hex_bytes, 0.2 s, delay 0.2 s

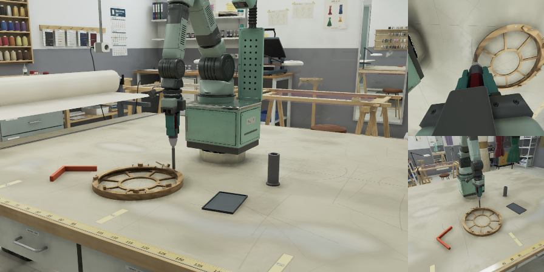R -113 298 1435, 0 100 0, -34 0 -94, 32. Camera 465, 0 22 98, 100 0 0

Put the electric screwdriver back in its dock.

7FA80B800800800800FD6
